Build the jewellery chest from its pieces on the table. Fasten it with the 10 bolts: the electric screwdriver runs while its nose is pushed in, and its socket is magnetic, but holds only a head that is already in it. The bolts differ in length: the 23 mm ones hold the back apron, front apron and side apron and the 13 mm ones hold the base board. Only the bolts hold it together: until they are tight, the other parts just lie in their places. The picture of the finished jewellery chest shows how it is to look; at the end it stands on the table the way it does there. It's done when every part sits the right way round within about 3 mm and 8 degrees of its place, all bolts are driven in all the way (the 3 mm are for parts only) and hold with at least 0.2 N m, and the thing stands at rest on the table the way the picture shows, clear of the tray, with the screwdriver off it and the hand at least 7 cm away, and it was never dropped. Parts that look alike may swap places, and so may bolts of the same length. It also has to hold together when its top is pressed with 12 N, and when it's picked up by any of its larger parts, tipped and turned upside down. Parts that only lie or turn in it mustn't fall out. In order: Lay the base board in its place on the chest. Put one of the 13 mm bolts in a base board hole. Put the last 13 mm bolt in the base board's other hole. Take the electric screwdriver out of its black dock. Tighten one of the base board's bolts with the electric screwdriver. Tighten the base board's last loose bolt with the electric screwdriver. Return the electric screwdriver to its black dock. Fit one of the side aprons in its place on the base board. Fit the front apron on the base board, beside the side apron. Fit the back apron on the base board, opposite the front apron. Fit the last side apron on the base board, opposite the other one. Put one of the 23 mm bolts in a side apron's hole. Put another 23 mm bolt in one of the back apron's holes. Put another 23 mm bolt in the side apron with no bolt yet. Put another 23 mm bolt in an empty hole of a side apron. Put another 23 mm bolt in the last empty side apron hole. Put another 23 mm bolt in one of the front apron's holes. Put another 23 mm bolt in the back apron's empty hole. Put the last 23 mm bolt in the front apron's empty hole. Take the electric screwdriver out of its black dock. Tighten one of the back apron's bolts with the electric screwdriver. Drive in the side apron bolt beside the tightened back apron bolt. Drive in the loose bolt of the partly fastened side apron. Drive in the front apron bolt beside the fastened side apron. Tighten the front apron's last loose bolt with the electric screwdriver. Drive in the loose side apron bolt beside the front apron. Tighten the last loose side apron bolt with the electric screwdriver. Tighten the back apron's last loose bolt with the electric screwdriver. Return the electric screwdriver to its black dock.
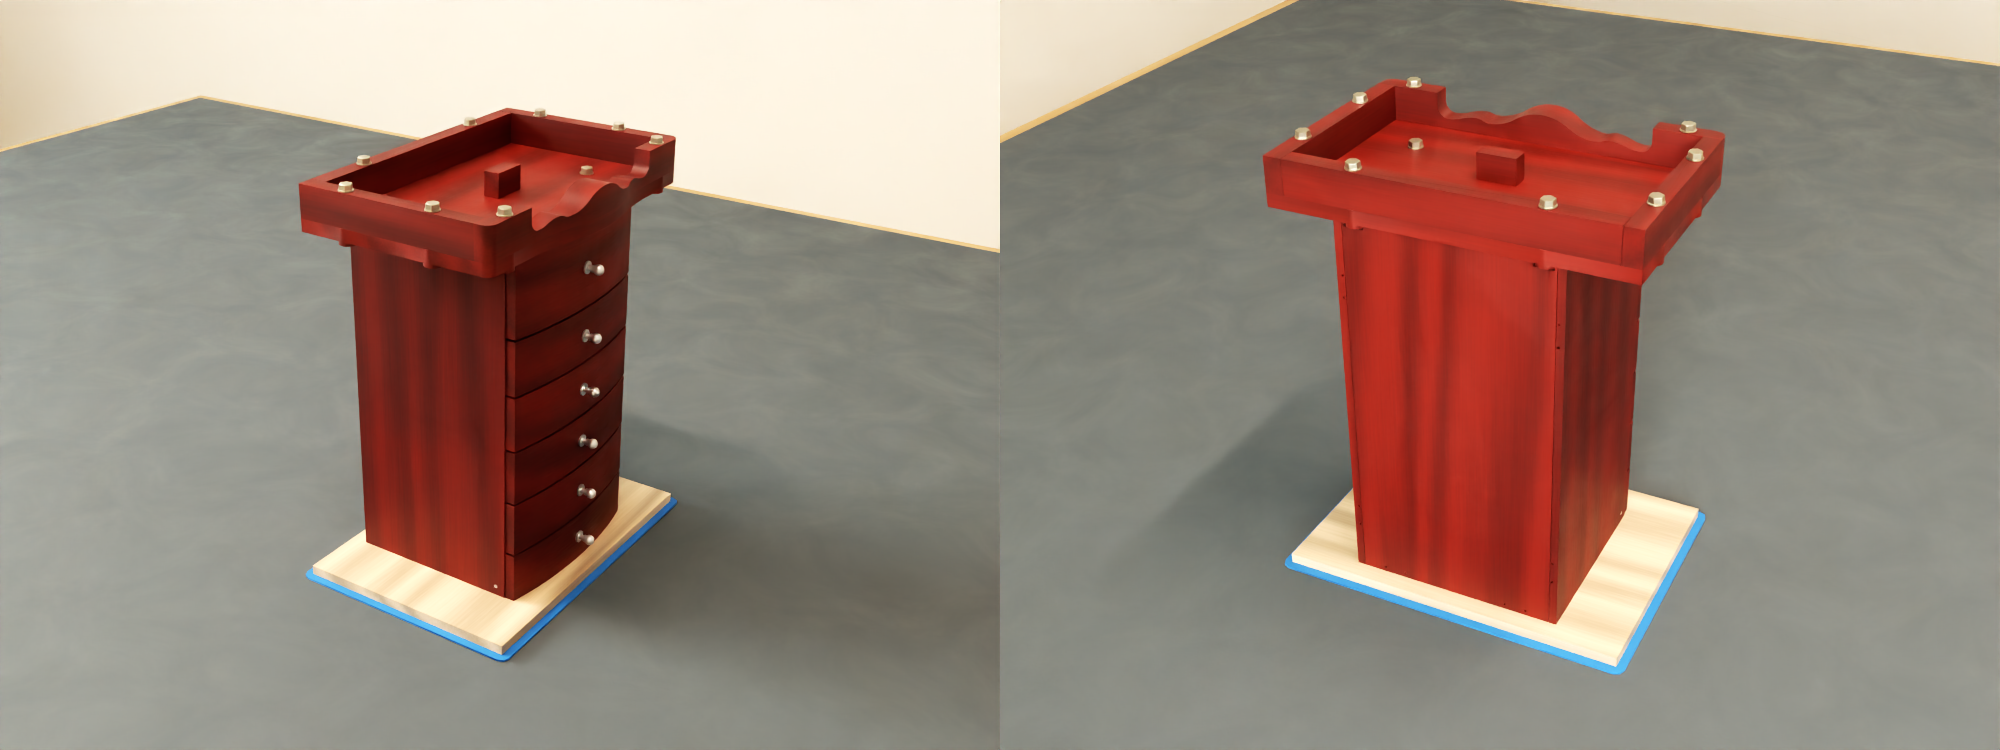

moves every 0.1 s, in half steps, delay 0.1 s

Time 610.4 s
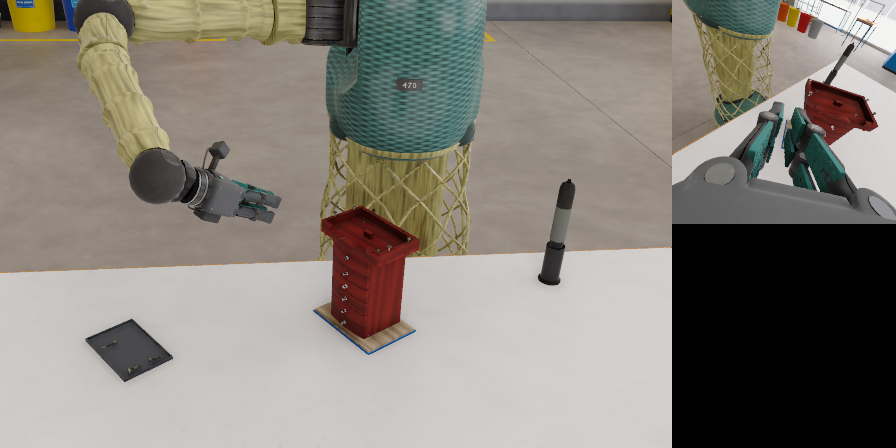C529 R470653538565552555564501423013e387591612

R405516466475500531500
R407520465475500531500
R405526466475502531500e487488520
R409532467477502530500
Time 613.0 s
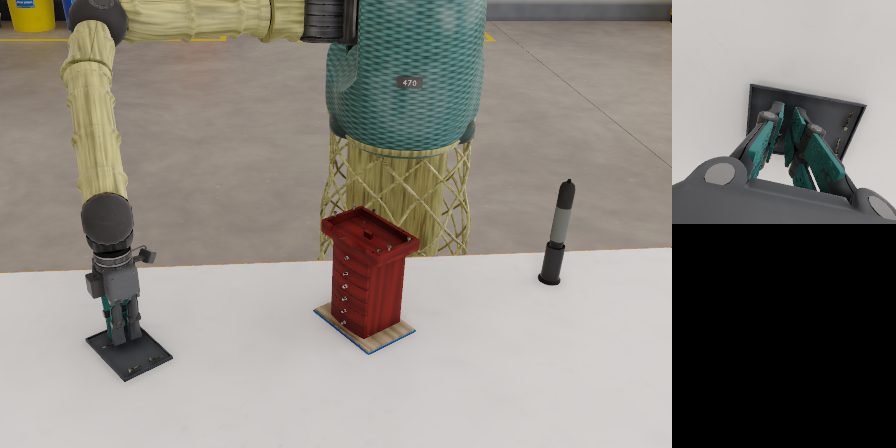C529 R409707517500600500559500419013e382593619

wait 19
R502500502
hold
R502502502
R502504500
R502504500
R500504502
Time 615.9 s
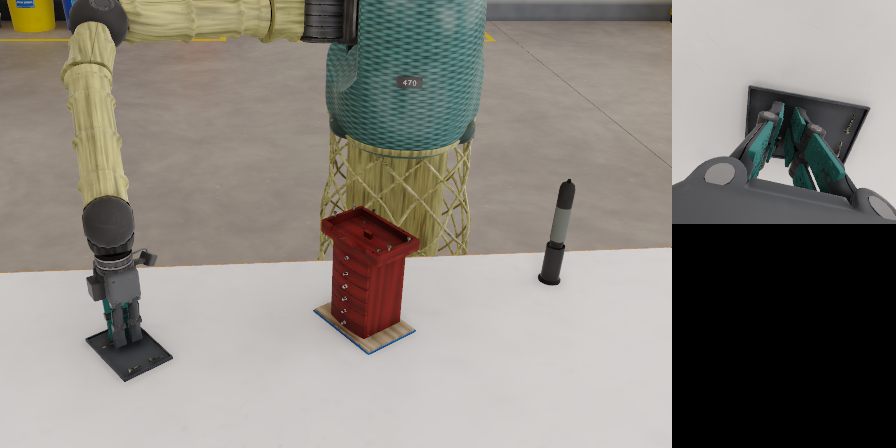C529 R409709517500600500559500419013e383593619

R500504500
R502498500
R500498500
hold
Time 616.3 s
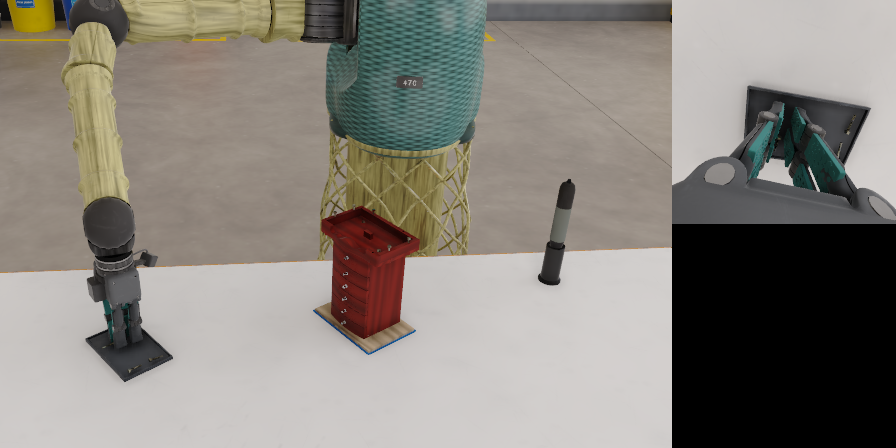C529 R409709517500600500559500419013e383593618

hold
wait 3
R502500500500500500487
hold
hold
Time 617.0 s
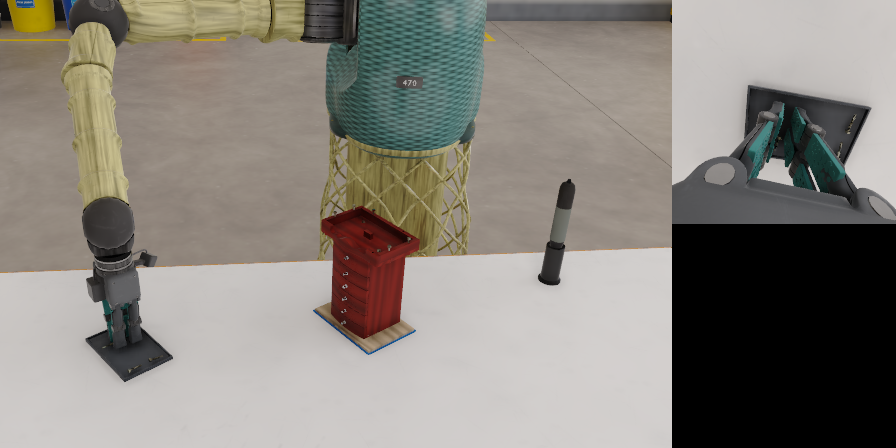C529 R409709517500600500559500419013e383593618

hold
hold
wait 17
R502494502
R504480501
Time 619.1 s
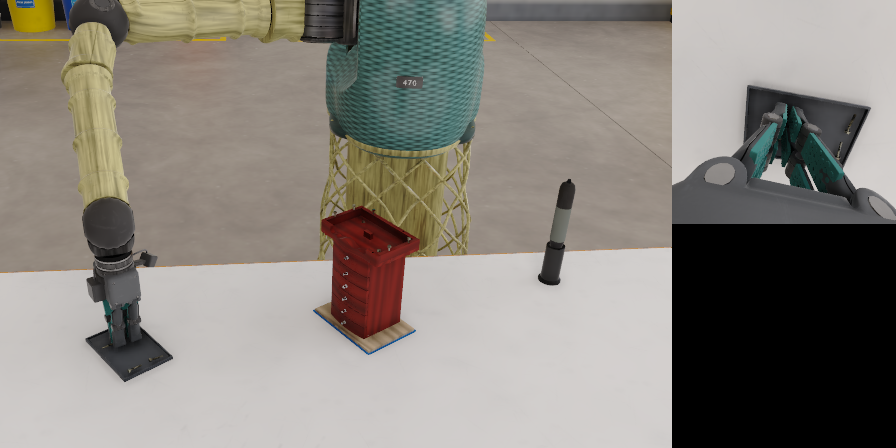C529 R409709517500600500559500419006e383593618

R511462502
R525446502503502495500
R539436501508506488500
R551430501513508482500e502488500
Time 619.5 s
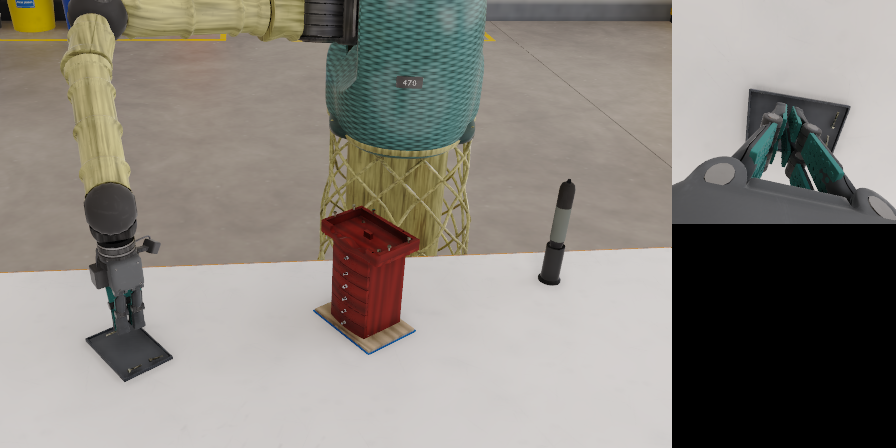C529 R413701517503600501558500419006e382590620

R561432502518510475500
R567440503519512470500
R573446502519514468500
R578450503517514469500
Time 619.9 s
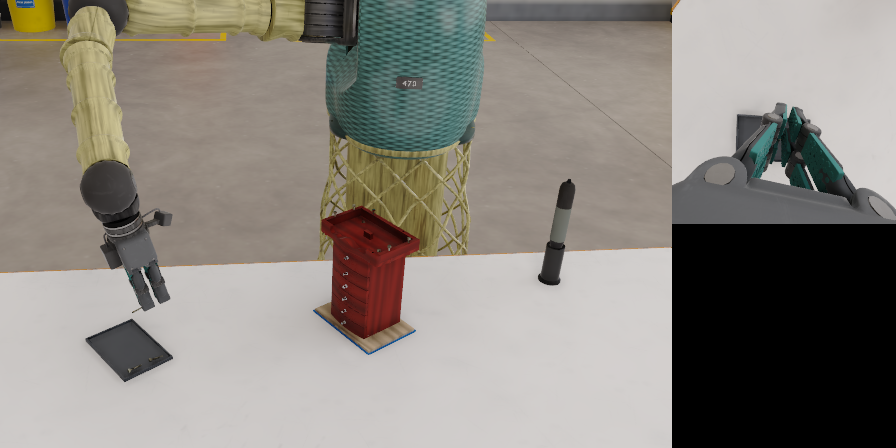C529 R426687518522597512551499414006e383588619

R580454503517514469500e506512489
R581458500515514467500
R584462502515514467500
R585462502515514467500
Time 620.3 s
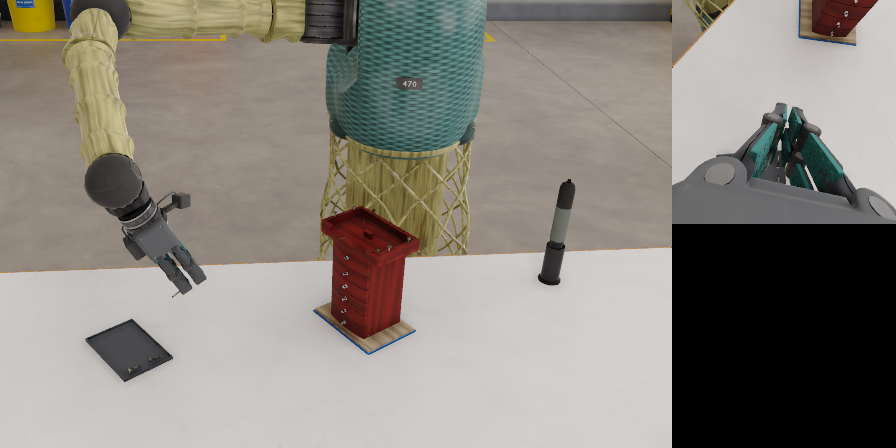C529 R442678518544588519542499409006e385589616

R585462502512514465500
R587464499512514465500e501526494
R585464500510514466500
R583466500510514464500
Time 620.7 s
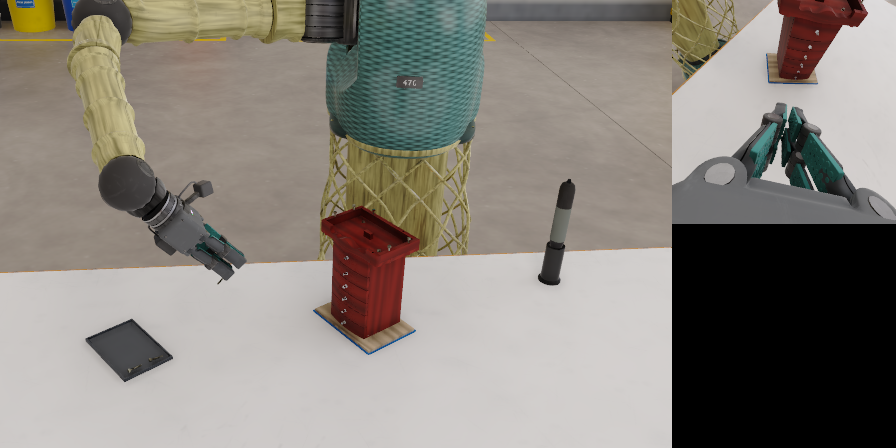C529 R461670518565573522533499405006e385592614

R584466502510514464500
R585464500508514464500
R585466500508514464500
R583466500506514464500
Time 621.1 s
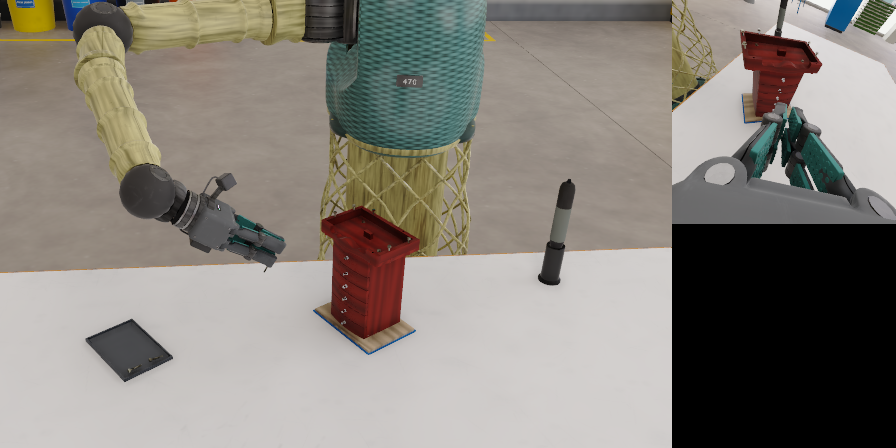C529 R478662518583552519523498403006e386597614

R583468500506516464500e498542502
R583468500506516464500
R585466500504514465500
R587464499502514465500
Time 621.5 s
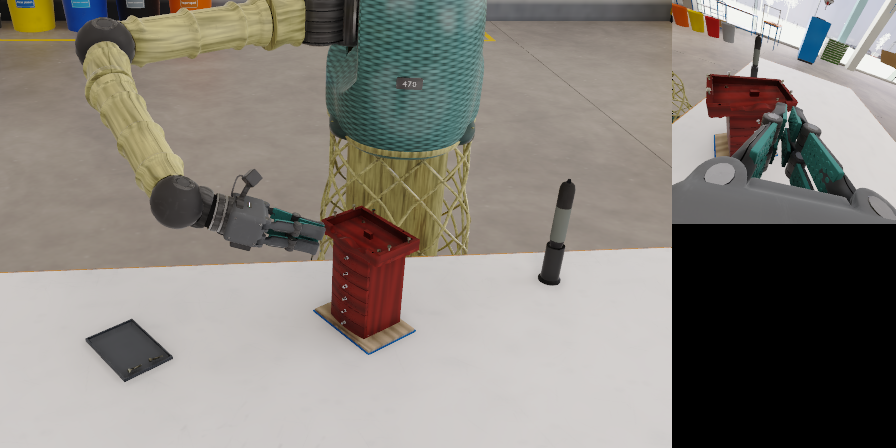C529 R496655518595529511512499401006e386604613

R583470500503512469500
R575476501502510477500
R561486502500506488500
R545496500499504494500
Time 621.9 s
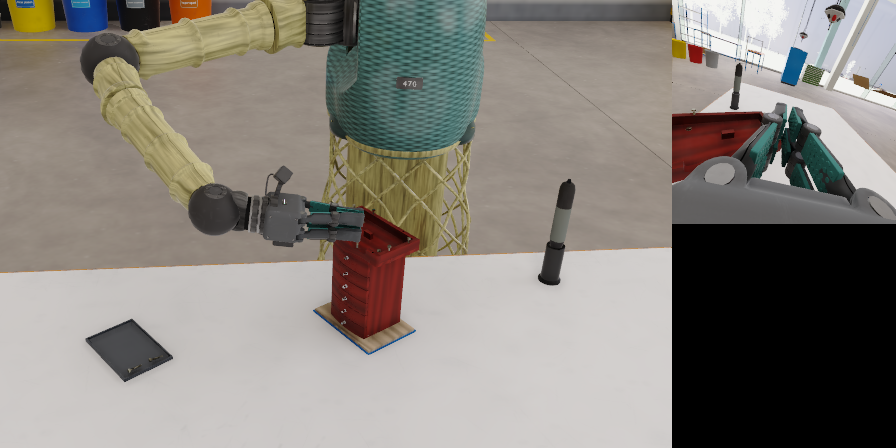C529 R513649518599511505505499400006e388611611

R529506501
R513510502
R502508500
R500504500
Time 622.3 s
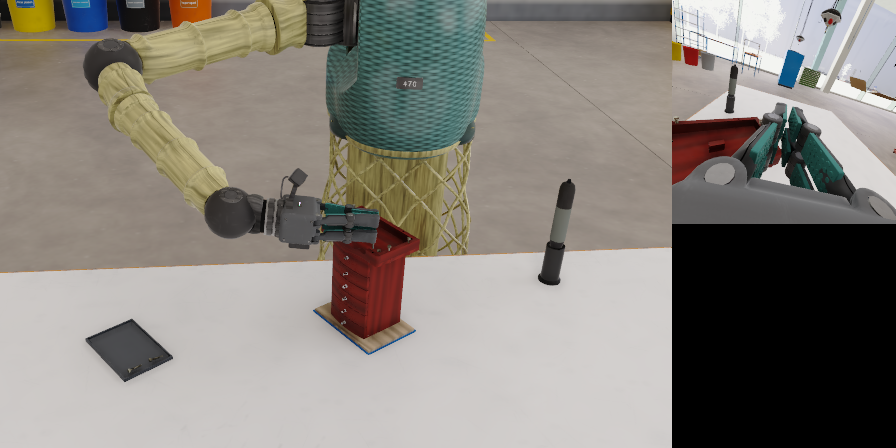C529 R518650518600509503503498400006e390613609

hold
hold
hold
hold
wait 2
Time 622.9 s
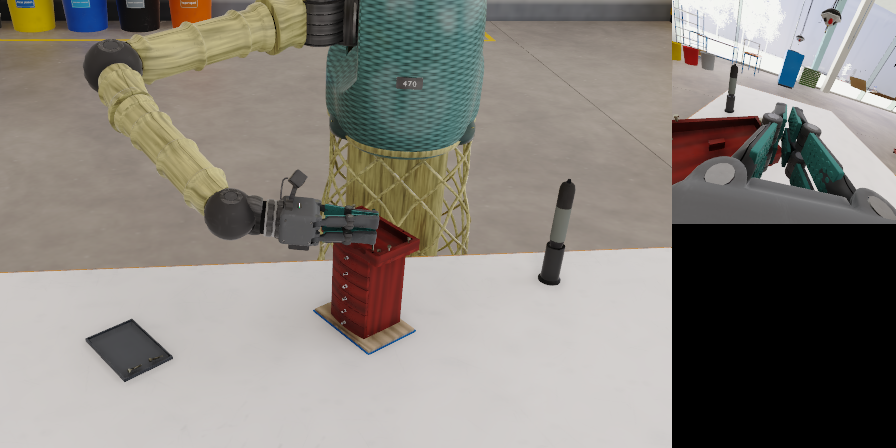C529 R518651518600509503503498400006e390614608

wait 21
R502500500
R504502499
R504504499
R502504502
R500502502
hold
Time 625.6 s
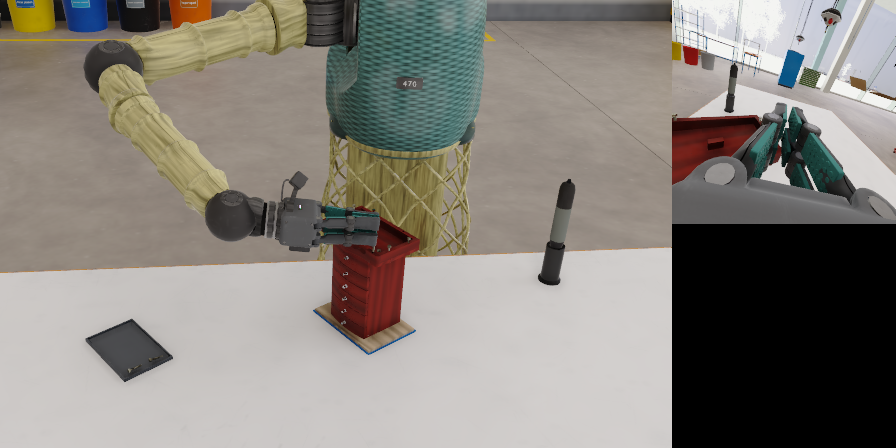C529 R518652518600509503503498400006e390614608

R502502500
hold
R502502500
R500502500
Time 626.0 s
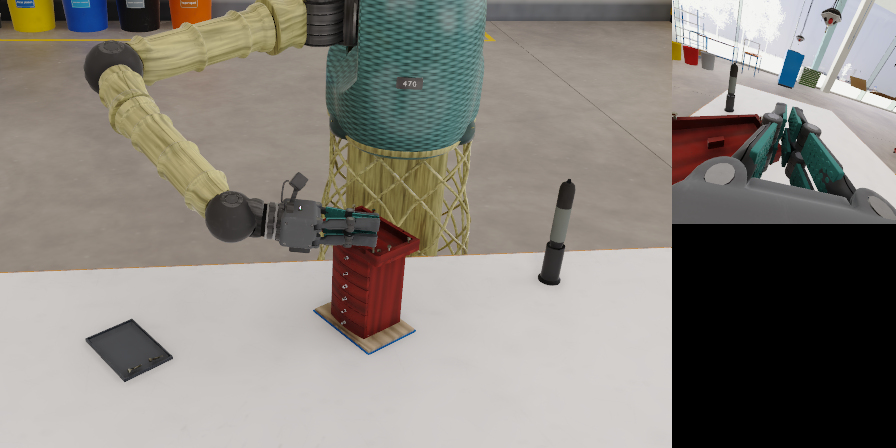C529 R518652518600509503503498400006e390614608

R500506502
R502510502
R502510500
R502510500
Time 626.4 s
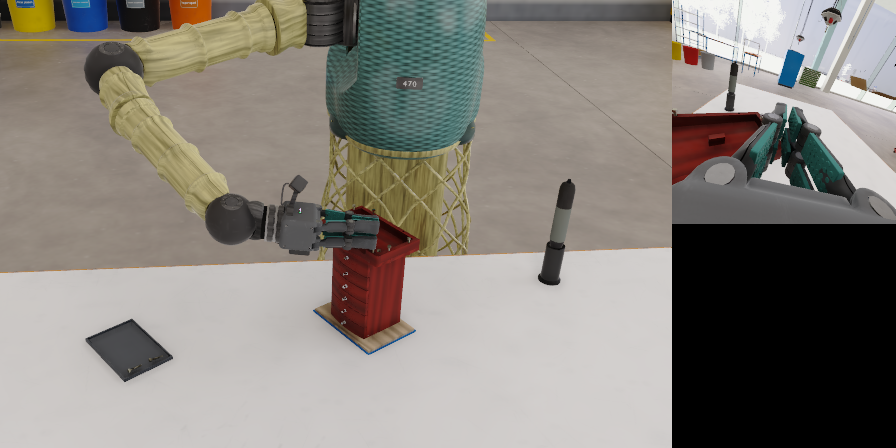C529 R518654518600509503503498400006e391615608

R502510500
R502508500
R500506500
hold
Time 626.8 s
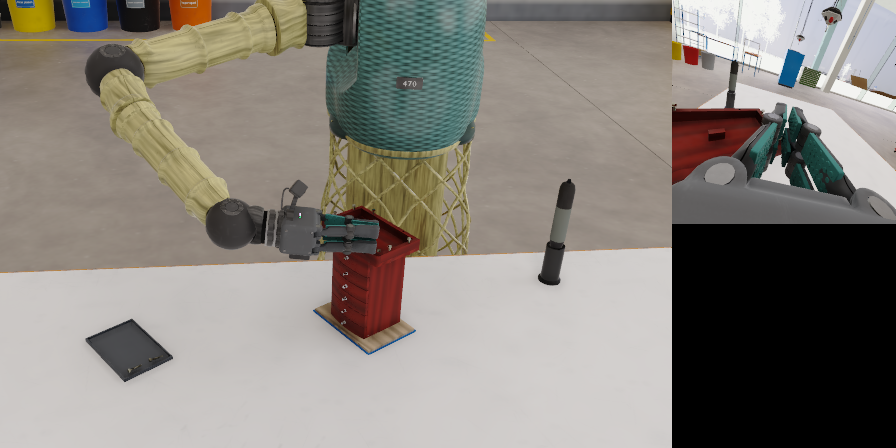C529 R518656518600509503504498400006e391616608

hold
hold
hold
R502498502500500500515
R502498502500500500507
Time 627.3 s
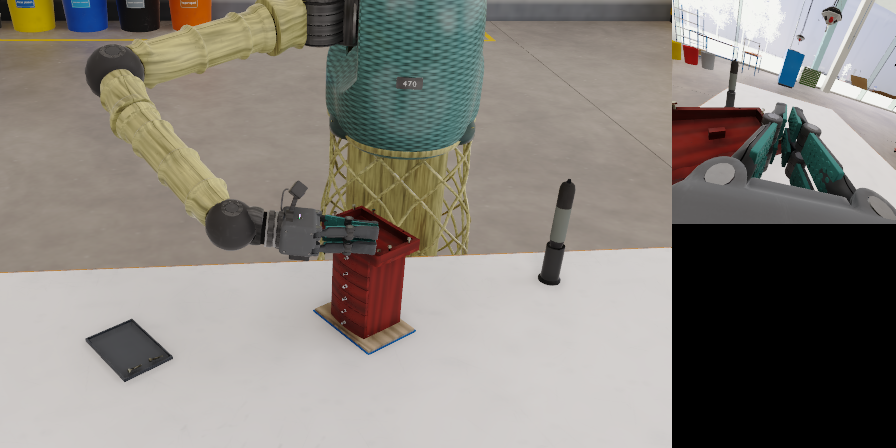C529 R518656518600509503503498400006e391616608

R502496500
hold
hold
hold
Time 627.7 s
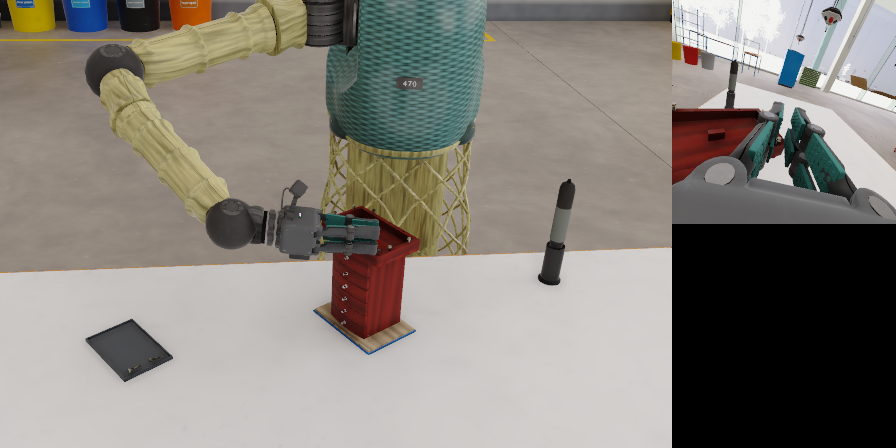C529 R518655518600509503503498400013e391616608

hold
hold
hold
hold
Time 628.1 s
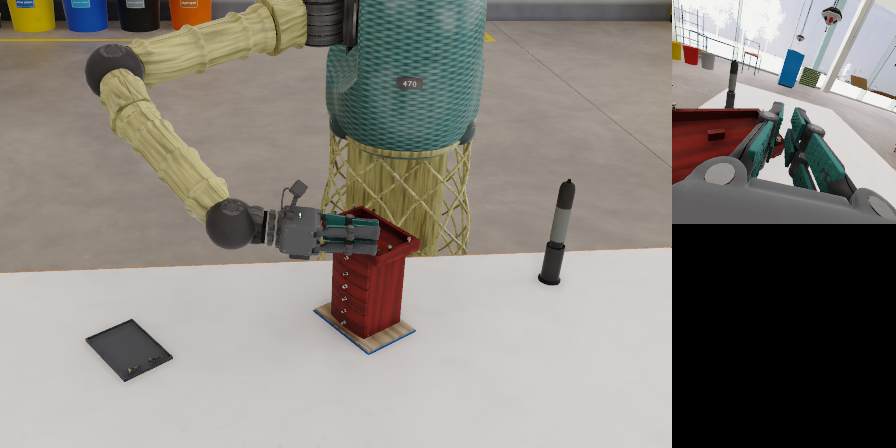C529 R518655518600509503503498400013e391616608

hold
hold
hold
hold
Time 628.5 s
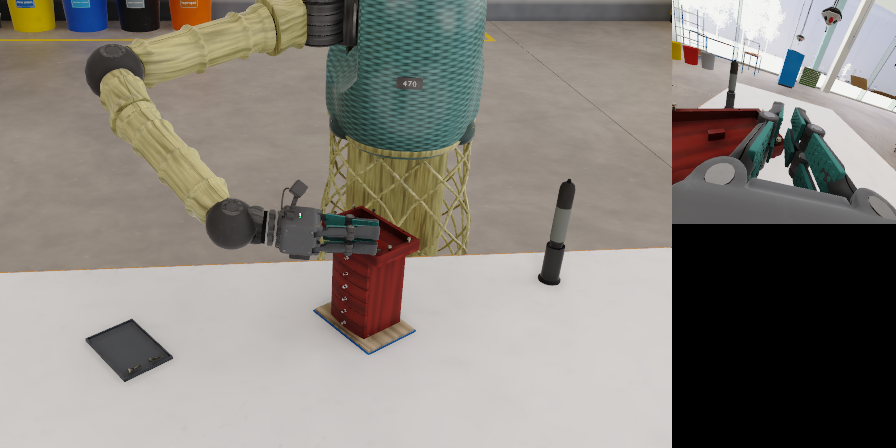C529 R518655518600509503503498400013e391616608

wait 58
R496494501
R486484500
R473478498501500504500
R456484493500500512500
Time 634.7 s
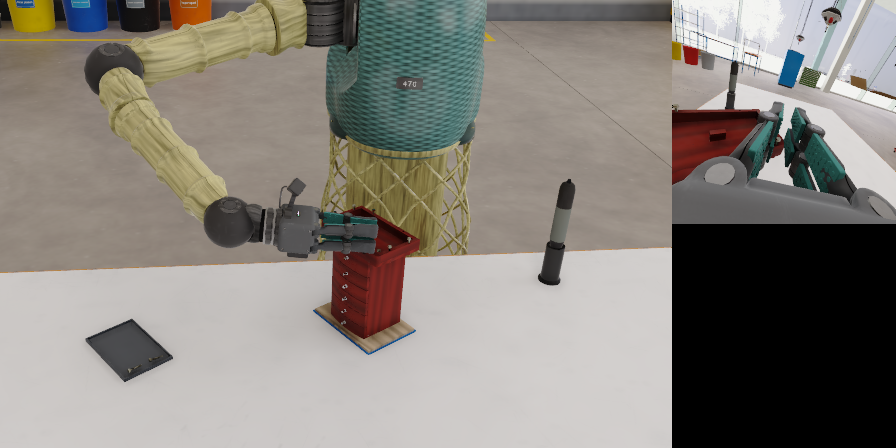C529 R517654518600509503503498400013e390615609

R443496489500500522500
R439510486499500531500e488452512
R440518484498500537500
R438522484499498539500
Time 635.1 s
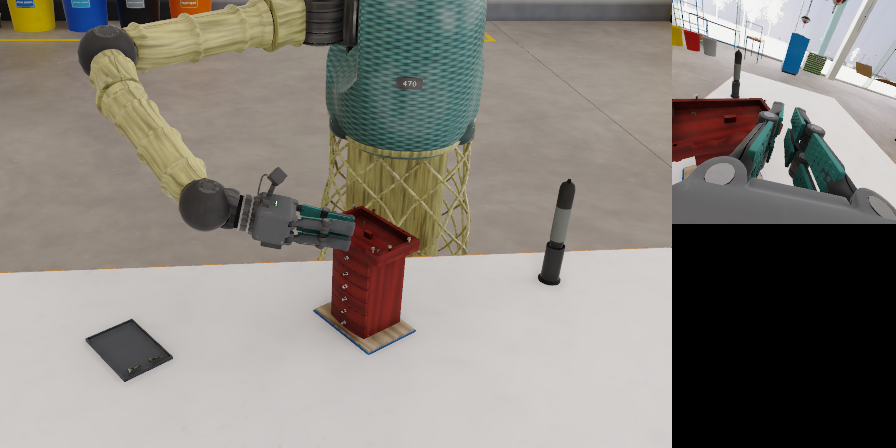C529 R505653516597523503503498400013e387607612

R439520486499498539500
R441522486499500539500
R440522484499500539500
R440522484499500539500
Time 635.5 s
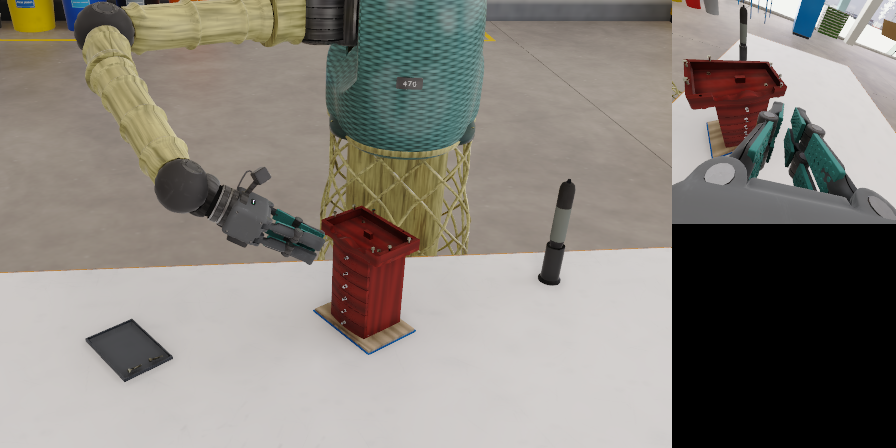C529 R492658512587549503504498400013e387595612

R442522483500504538500
R447520485500512536500e504454501
R453518486501520532500
R460516489501526528500
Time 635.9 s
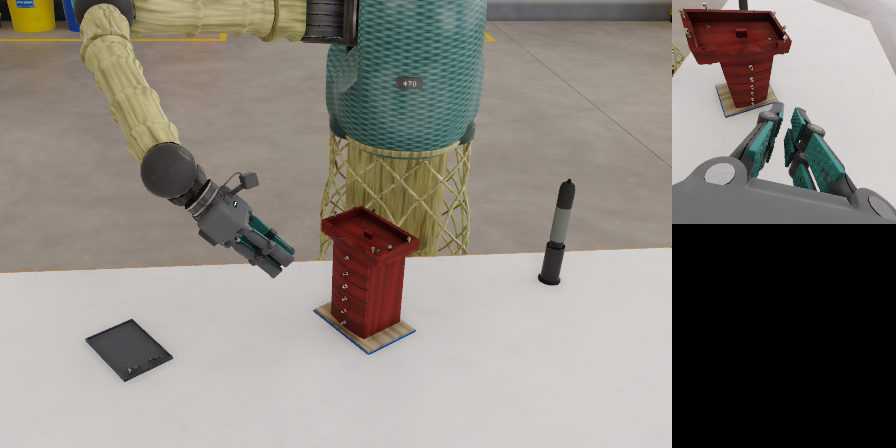C529 R479663509571570499500499400013e388585612

R466514490502528524500
R470512491504530522500
R470512491504532522500
R470510491505532519500
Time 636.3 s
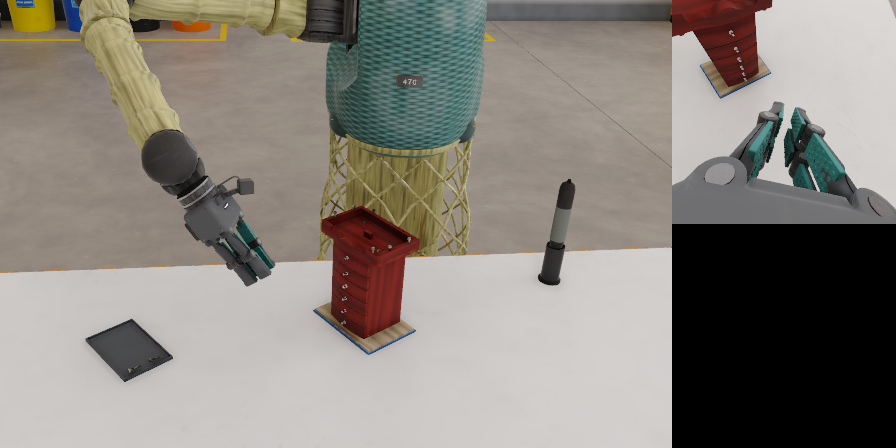C529 R471666506556582488480499402013e389576614

R470510491507532519500
R468510491507532519500e525452492
R470510493509532519500
R470510493511532518500
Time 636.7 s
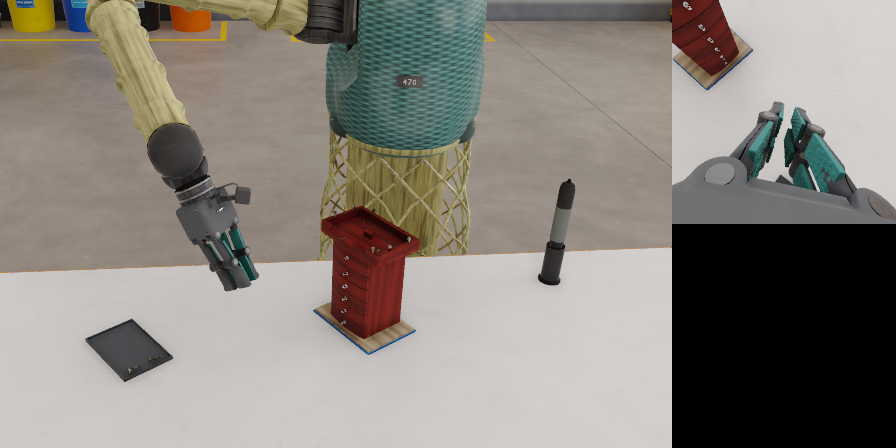C529 R463669504540589480457499410013e392565613

R468510491511532518500
R468512493511532516500
R471512495513532516500
R470512493513532516500
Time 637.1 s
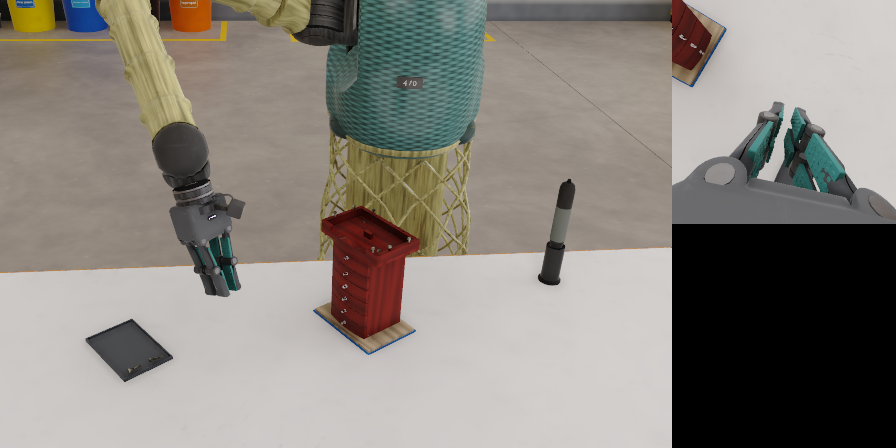C529 R456671503524595480437500423013e401555609

R470512491515532514500e543476468
R470512493516532513500
R469512495516532513500
R471512495516532511500
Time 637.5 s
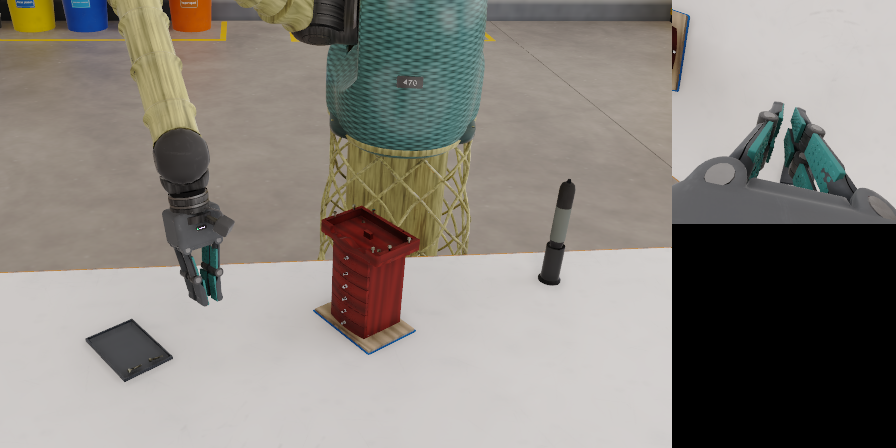C529 R450674501511599486420500440013e410549603

R472512493516532509500
R470514493514532508500e526508473
R466516494511534504500
R466516492509536503500
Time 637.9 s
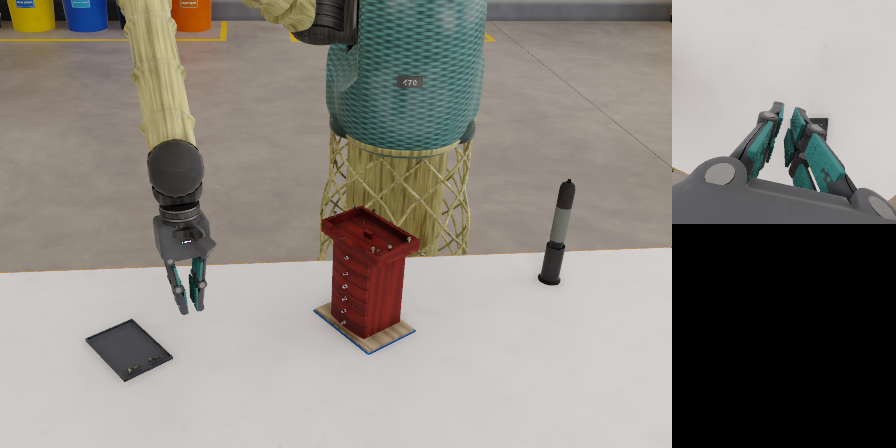C529 R443677500502600496408500461013e417549596

R466516492505536503500
R468514491500536502500
R468516491500538500500
R468518491500538500500
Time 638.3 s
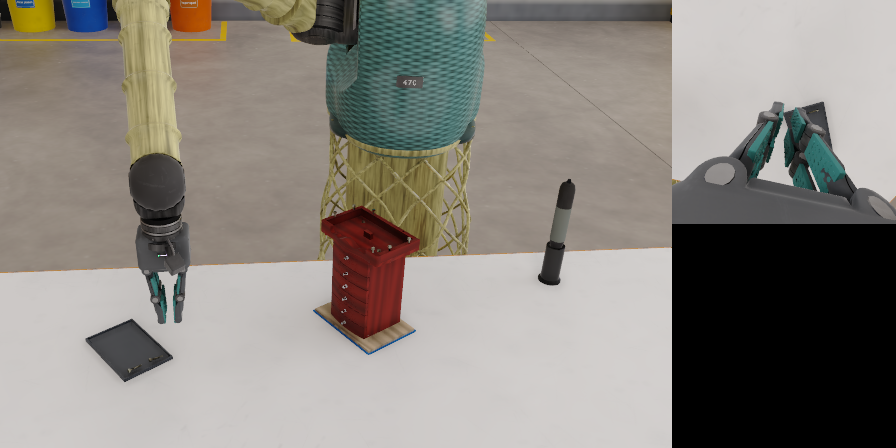C529 R435681498500600500401500488013e420551593

R468520493500536500500e501516494
R468520491500536500500
R468520493500538500500
R470520493498536502500
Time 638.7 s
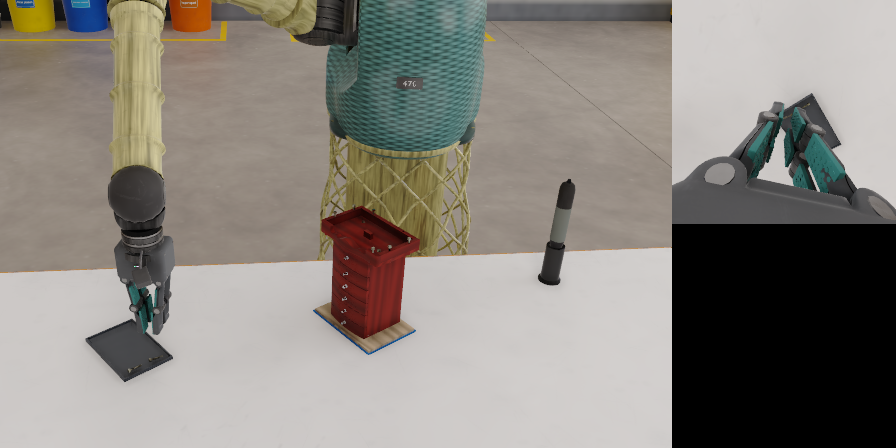C529 R428685496501600501401500516013e420555591

R473524495500536502500
R474526492500538500500e500520488
R474528492498538500500
R475530494498536500500
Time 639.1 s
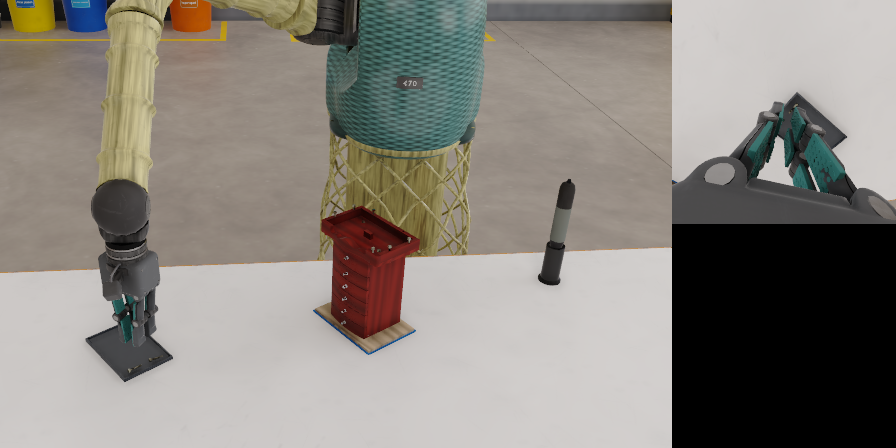C529 R422690494500600501410500543013e421558589

R477532496500536500500
R476534492500536502500
R477540494500532502500
R481542493498522500500
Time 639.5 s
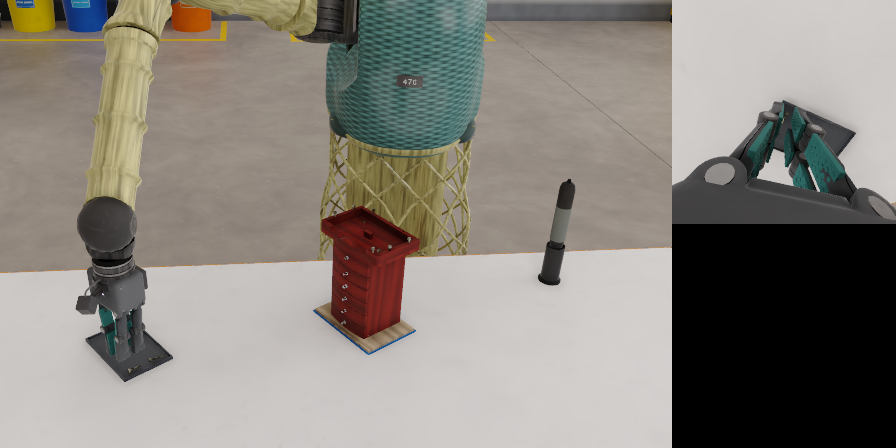C529 R416698493500600501425500566013e423564585

R487540496498512500500
R494530499
R500520500
R502506500500500500500
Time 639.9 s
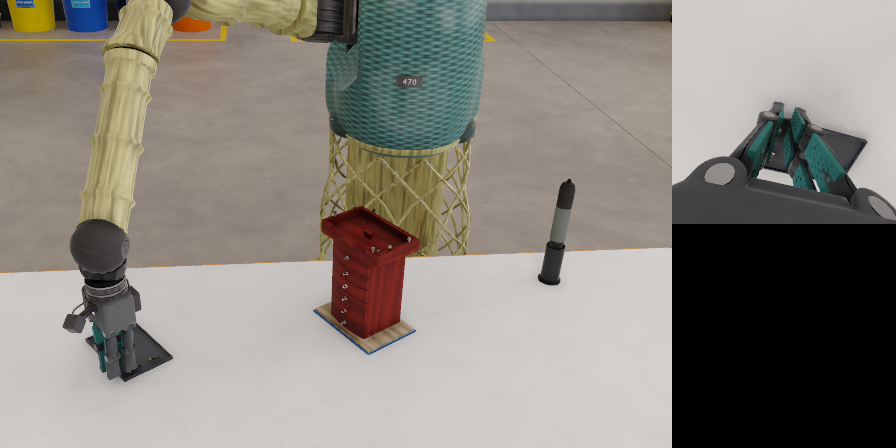C529 R413706492500600500433500574013e424570583

hold
hold
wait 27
R500500502
R500502502
